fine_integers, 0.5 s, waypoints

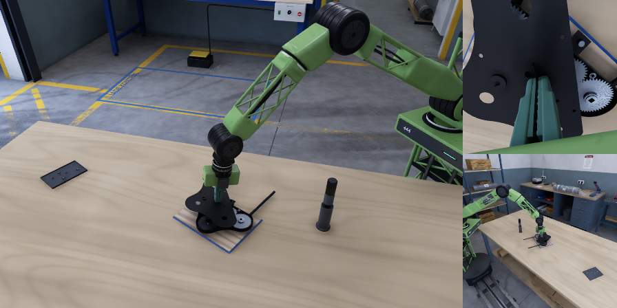R 1042 -53 60, 11 -2 -99, -97 20 -12, 1. Base. Camera 1393 799 923, -35 -73 -59, -91 43 0
104194,-5277,6018,-19315,23735,-1309,81,0,0,0

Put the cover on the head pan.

103262,-4827,4761,-24688,16929,-1411,0,10,-9,0
